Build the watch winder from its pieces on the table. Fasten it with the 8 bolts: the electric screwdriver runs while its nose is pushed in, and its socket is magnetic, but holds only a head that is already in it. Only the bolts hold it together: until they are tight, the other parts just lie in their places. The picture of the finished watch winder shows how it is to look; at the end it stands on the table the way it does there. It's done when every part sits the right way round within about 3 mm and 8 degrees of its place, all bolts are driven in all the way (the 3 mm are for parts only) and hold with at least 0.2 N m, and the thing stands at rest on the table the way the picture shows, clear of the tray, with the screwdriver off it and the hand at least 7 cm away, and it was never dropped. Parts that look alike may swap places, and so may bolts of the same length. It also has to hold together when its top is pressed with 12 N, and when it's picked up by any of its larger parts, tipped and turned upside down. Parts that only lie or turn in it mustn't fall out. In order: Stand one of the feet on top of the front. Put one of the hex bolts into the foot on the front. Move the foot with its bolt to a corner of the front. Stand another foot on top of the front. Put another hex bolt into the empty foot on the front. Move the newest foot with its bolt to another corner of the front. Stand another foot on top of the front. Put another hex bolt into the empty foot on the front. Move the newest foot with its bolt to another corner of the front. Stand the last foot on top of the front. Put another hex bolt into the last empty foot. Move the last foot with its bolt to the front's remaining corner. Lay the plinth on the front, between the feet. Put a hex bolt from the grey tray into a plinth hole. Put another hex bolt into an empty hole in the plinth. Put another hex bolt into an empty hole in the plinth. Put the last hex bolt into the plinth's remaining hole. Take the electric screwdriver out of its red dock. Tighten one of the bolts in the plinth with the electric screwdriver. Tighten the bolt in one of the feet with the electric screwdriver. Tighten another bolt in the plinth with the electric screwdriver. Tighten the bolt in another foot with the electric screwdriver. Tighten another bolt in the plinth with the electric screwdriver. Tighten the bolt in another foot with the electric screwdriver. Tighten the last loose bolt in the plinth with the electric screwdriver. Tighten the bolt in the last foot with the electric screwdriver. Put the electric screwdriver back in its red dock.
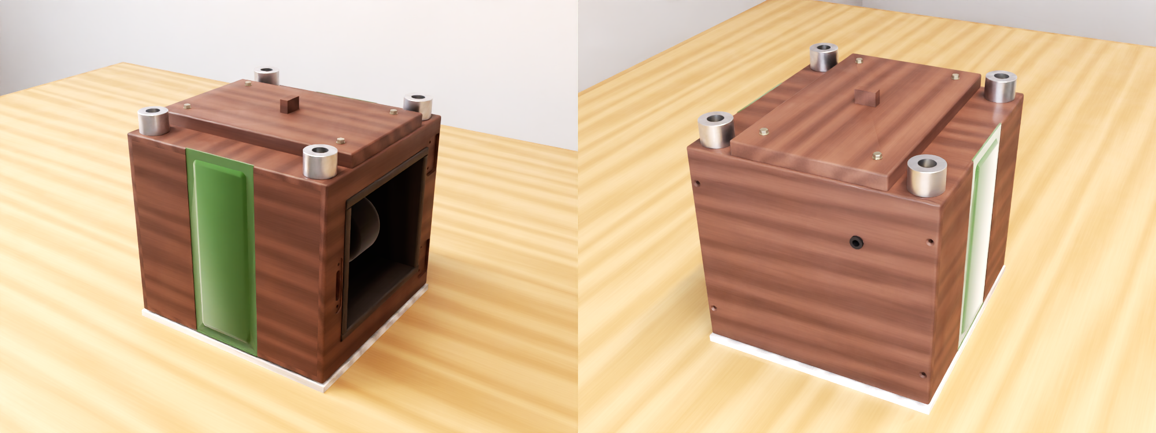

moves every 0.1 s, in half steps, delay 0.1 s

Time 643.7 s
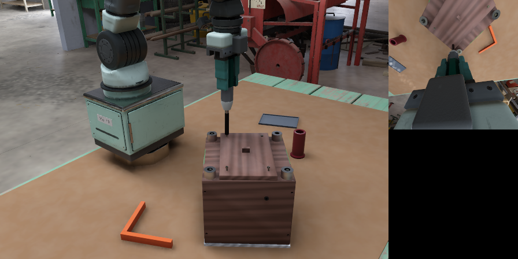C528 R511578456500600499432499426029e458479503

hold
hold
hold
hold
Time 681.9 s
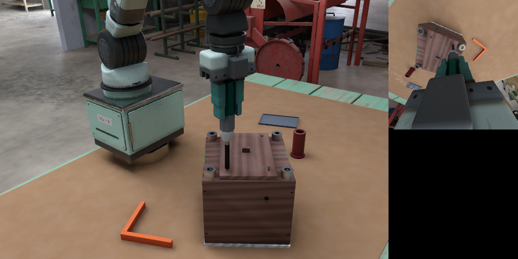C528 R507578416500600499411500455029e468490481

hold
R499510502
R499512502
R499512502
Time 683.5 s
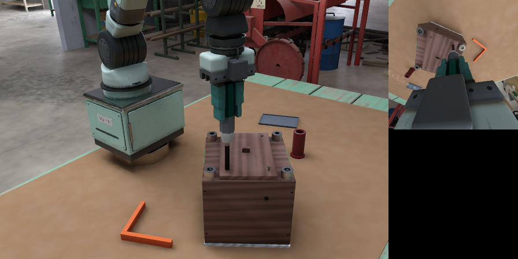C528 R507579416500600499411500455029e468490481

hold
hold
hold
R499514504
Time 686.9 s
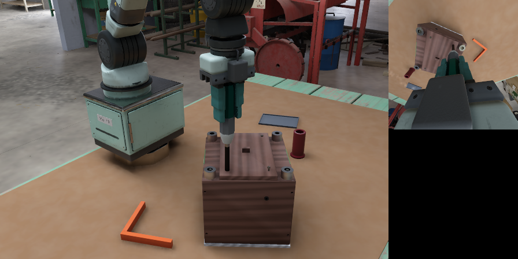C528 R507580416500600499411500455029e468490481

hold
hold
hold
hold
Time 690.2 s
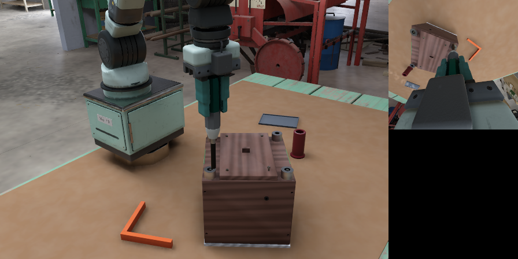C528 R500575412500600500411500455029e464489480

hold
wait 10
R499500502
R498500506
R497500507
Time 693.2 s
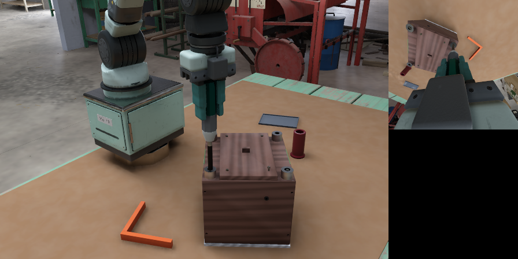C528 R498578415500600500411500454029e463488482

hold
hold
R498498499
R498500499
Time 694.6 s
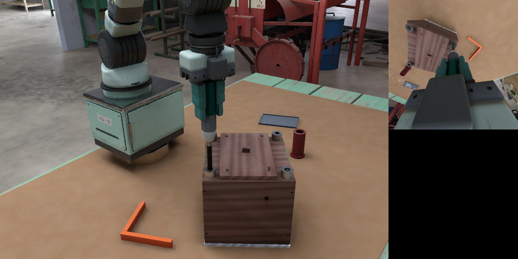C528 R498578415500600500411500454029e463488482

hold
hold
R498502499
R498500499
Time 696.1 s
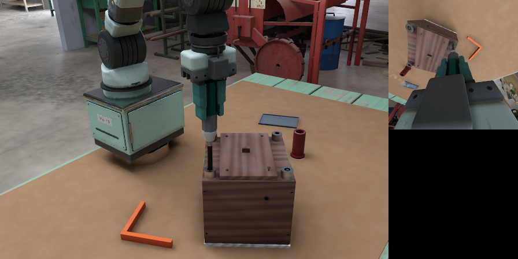C528 R498578415499600500411499454029e464488482

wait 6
R497500501
R495500502
hold
R496502500
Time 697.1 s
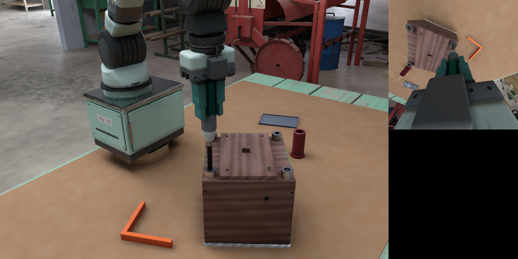C528 R498578416500600500411500454029e463488482

hold
R498500499
hold
hold
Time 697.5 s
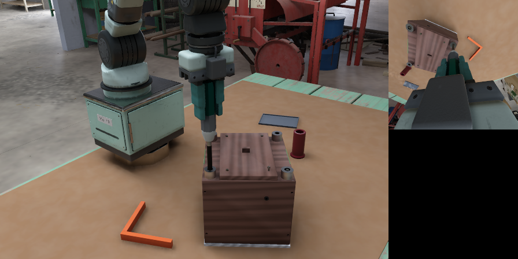C528 R498578416501600500411501454029e463488483

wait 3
R500502500
R500506500
R502508501
hold
R500508500
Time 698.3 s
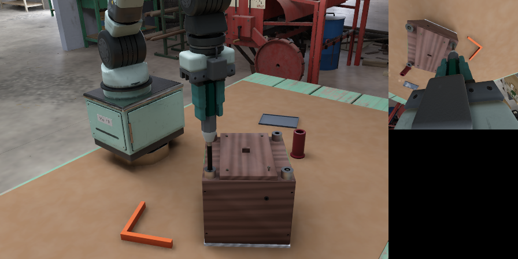C528 R498578416500600500411500455029e463488482

hold
R500508500
R500508500
hold
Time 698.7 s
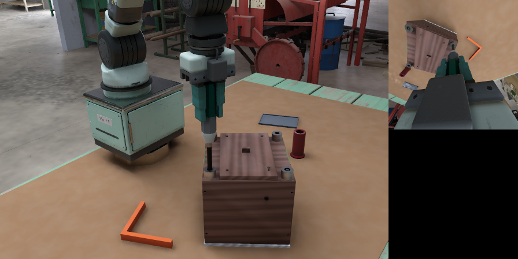C528 R498579415500600499411499455029e464488482

R500508500
hold
R501510503
hold
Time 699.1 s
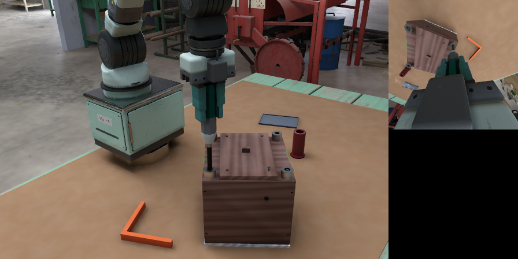C528 R498579415500600500411500455029e464488482

hold
R500508500
hold
hold
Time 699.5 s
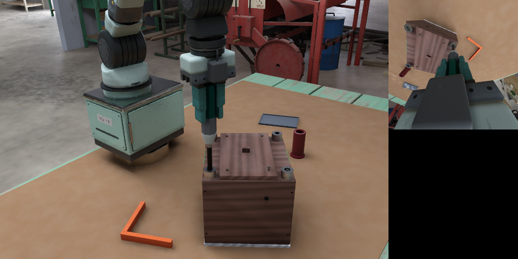C528 R498580415500600499411499455029e464488482

hold
hold
hold
hold
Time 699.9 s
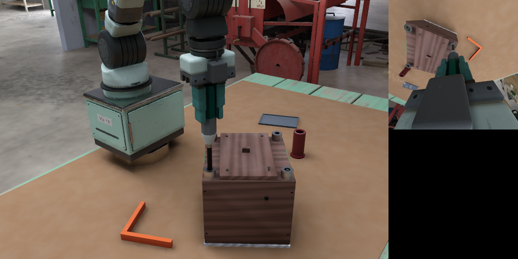C528 R498580415500600500411500455029e464488482

R502508501
hold
R501510503
R499510502
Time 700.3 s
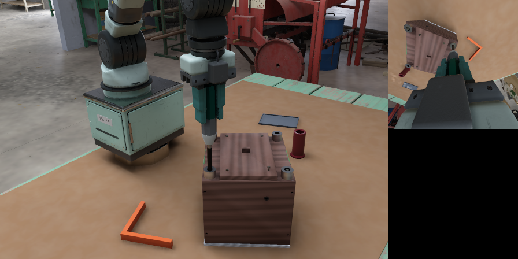C528 R498580415499600500411499455029e464488482

hold
hold
hold
hold
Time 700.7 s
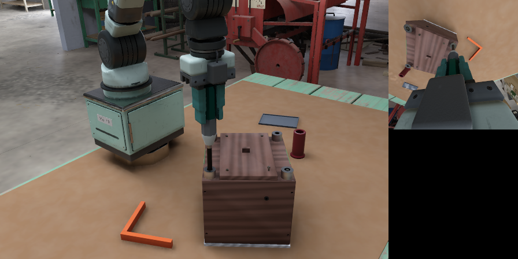C528 R498580415500600499411500455029e464488482

hold
hold
hold
R502510501
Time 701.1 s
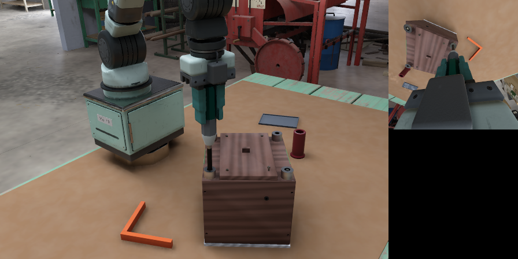C528 R498580415500600499411499455029e464488482

R502512501
hold
R499510502
R499512502
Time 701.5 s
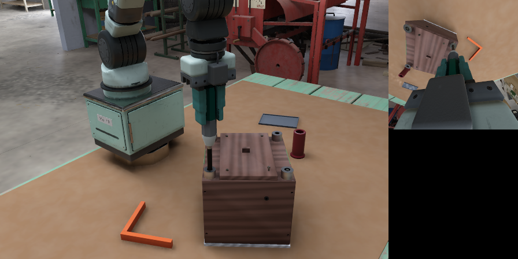C528 R498581415499600500411499455029e464489482

hold
hold
R502512501
hold
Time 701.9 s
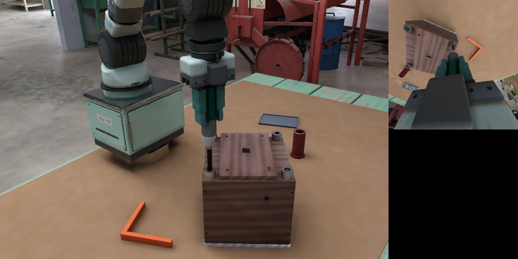C528 R498581415500600499411499455029e464489482

hold
R499512502
hold
hold
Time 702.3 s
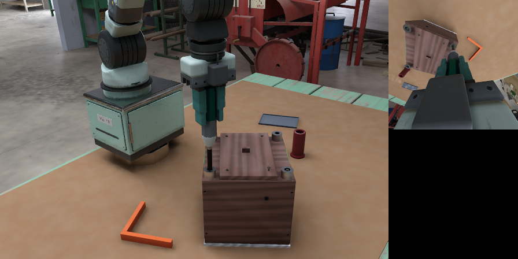C528 R498581415500600500411499454029e464489481

R502512501
hold
hold
R499512502
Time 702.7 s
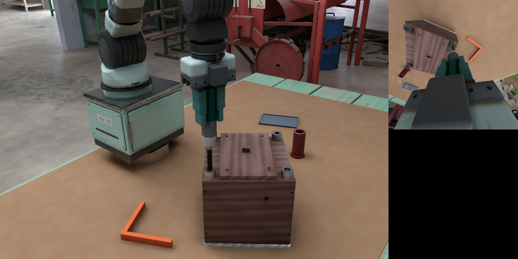C528 R498581415499600500411499455029e464489481

hold
hold
hold
hold
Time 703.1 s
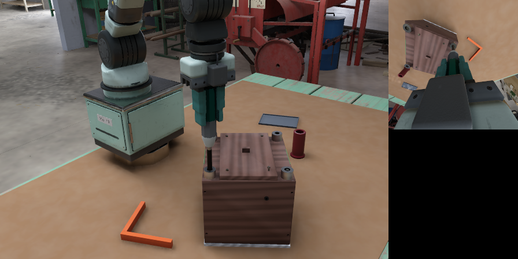C528 R498581415500600499411500454029e464489481

hold
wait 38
R502504501
R502480501
R502458501
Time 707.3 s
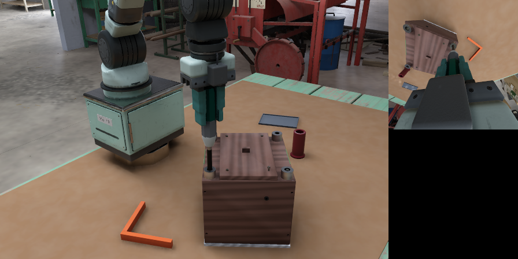C528 R498581415499600500411499454029e464489481

R506448502501498498500
R520452499500494500500
R549458495500486500500
R575466494500478500500
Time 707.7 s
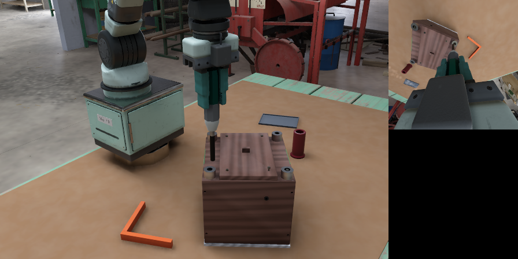C528 R501571415500600500412500452029e463487483

R589482495498472499500
R591500496498472499500
R585510495500474500500
R570512494500478500500
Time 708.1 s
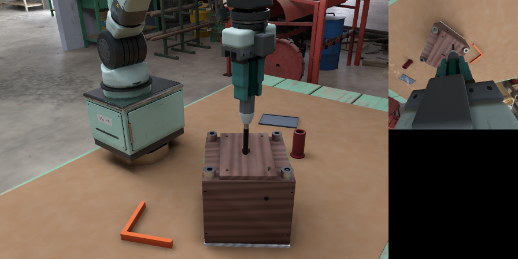C528 R519569414500600499423499436029e471492479

R557516496500482500500
R540516496501488498500
R524512498501494498500
R513508499500496500500
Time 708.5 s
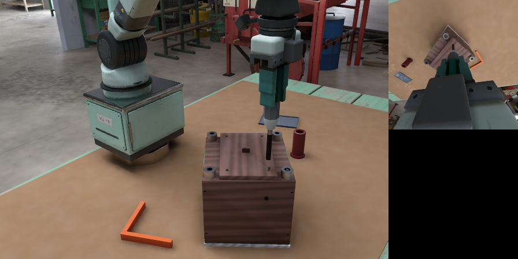C528 R530572413500600500431500427029e478499475

hold
hold
hold
hold
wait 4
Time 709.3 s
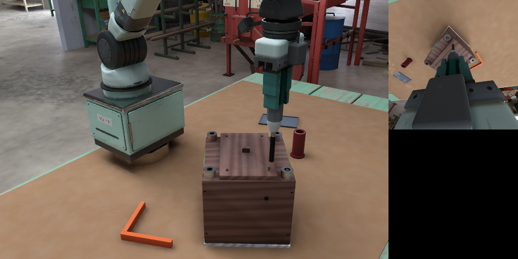C528 R531573413500600500432500427029e479500474

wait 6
R497502501
R494504504
R493504506
R496502505
R499506502
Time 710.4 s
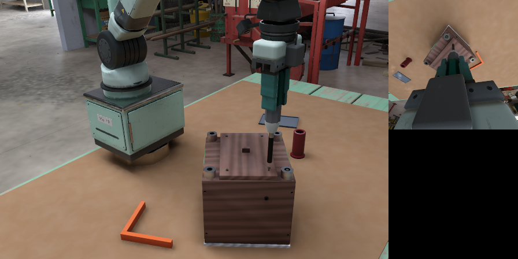C528 R530574414500600500432500427029e478499475

R500508500
R500510500
R501508498
R501508498
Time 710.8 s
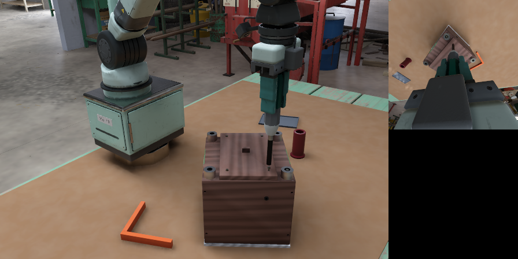C528 R530576414500600500432500427029e478499475

R500508500
R499508502
R500510500
R500498500
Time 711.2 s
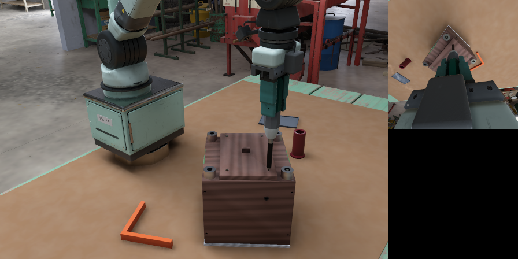C528 R530577414500600500432500427029e479500475

hold
hold
R500498500
hold
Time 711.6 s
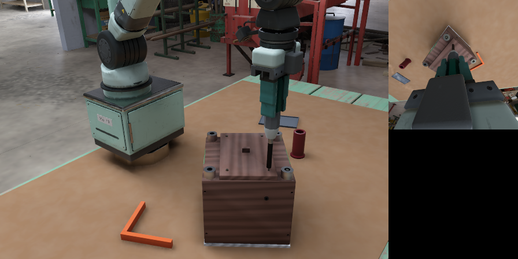C528 R530577414500600500432500427029e479500474

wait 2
R500502500
R500508500
R500512500
R500514500
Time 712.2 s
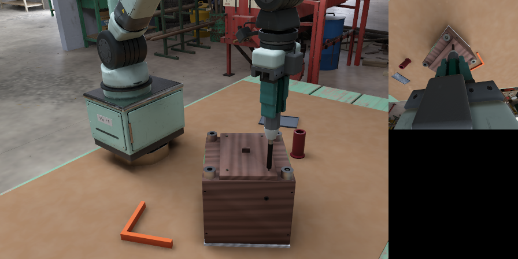C528 R530578414500600500432500427029e479500474

hold
hold
R500510500
hold
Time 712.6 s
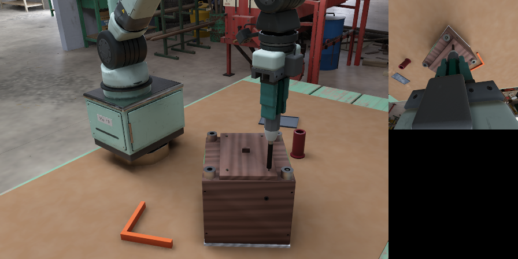C528 R530578414500600500432500427029e479500474

hold
R499510502
hold
R500510500
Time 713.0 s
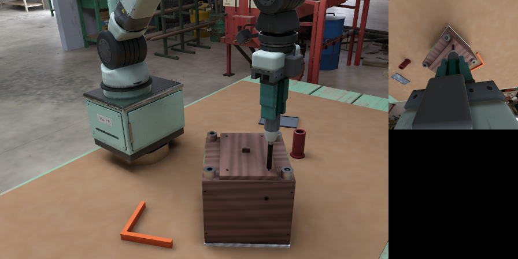C528 R530579414500600499432500427029e479500474

hold
R498512499
hold
hold
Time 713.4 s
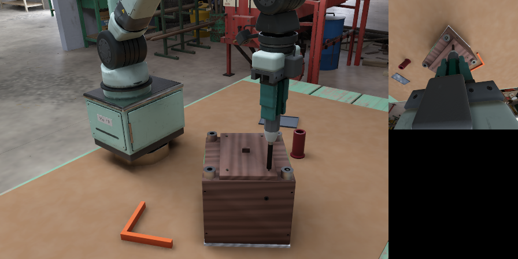C528 R530579414500600500432500427029e479500474

hold
hold
hold
hold
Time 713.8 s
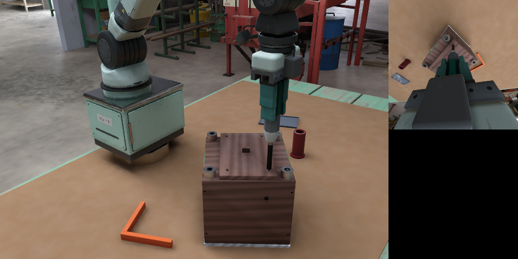C528 R530579414500600500432500427029e479500474

hold
hold
R500512500
hold
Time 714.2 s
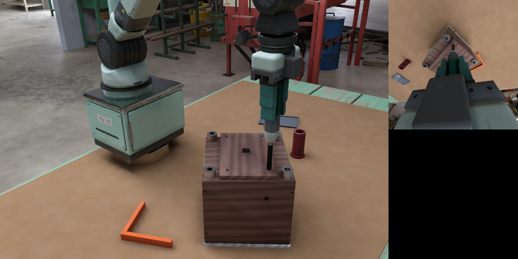C528 R530579414500600500432500427029e479500474

R500512500
R499514502
hold
hold
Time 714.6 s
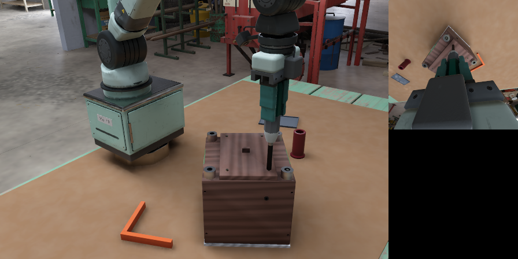C528 R530580414500600499432500427029e479500474

R500514500
hold
hold
R497514501
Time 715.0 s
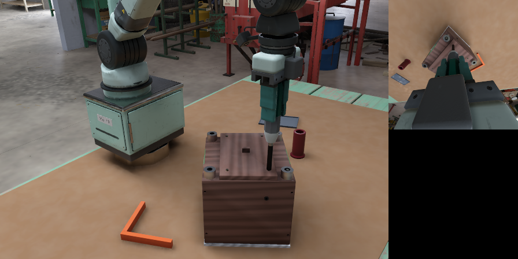C528 R530580414500600499432500427029e479500474

hold
hold
R499516502
hold
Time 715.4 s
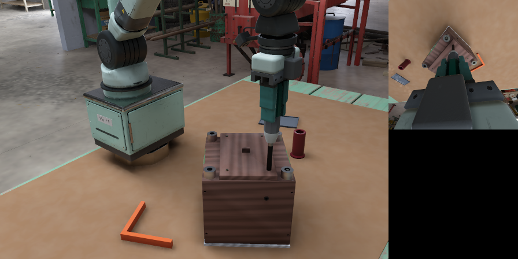C528 R530580414500600499432500427029e479500474

R499514502
hold
hold
hold
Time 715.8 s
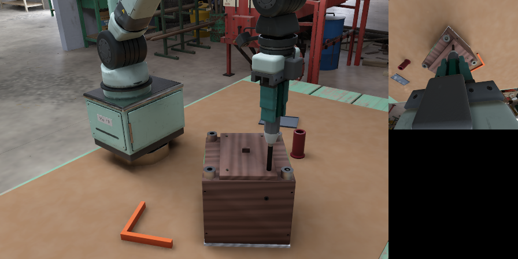C528 R530580414500600499432500427029e479500474

R497514501
hold
R497516501
hold
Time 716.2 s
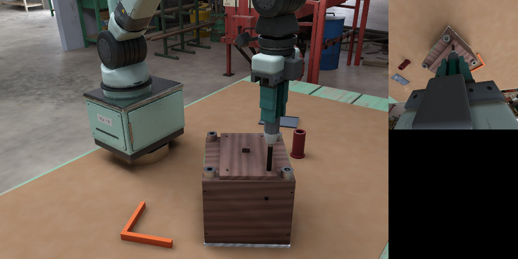C528 R530580414500600499432500427029e479500474

hold
R499514502
hold
hold
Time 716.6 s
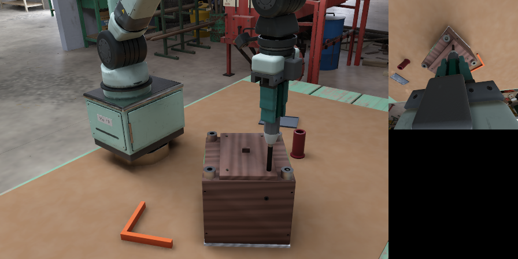C528 R530580414500600499432500426029e479500474

hold
hold
hold
hold
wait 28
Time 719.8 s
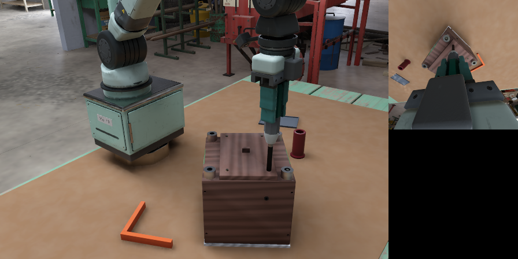C528 R530580414500600499432500427029e479500474

hold
hold
hold
hold
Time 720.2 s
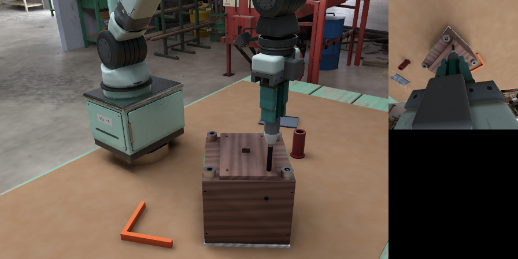C528 R530580414500600499432500427029e479500474

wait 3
R497502501
R497484501
R504470500
R512466496
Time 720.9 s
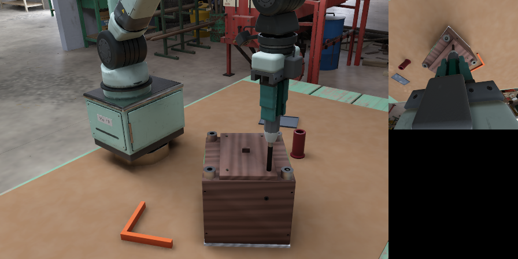C528 R530579414500600499432500427029e479500474

R530470488500500500500
R546482481
R550494480
R542504484
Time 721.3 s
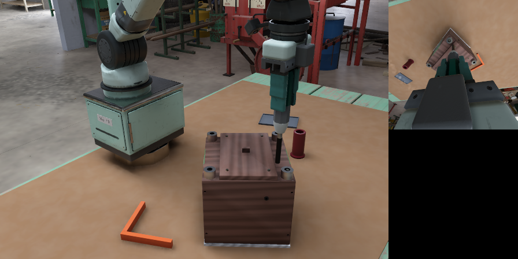C528 R536573412500600500432500427029e482504472

R528510489
R513510494
R505506498
hold
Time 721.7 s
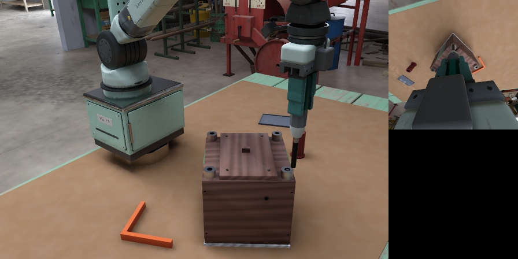C528 R542575409500600500432500427029e487510469

hold
hold
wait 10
R497500503
R493502506
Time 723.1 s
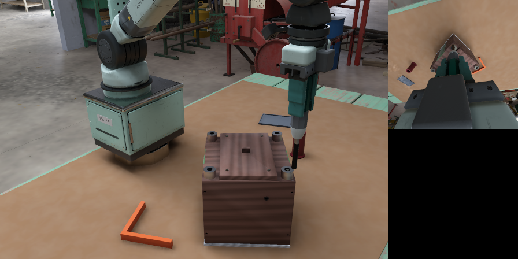C528 R542576409500600500432500427029e487510469

R493502508
R493500508
R495500509
R495500509
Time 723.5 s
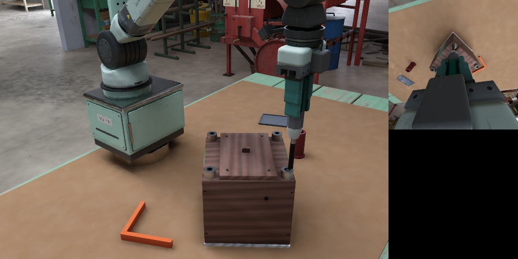C528 R541576411500600500432500427029e486508470

R496502505
R495506502
R497508501
R497508501
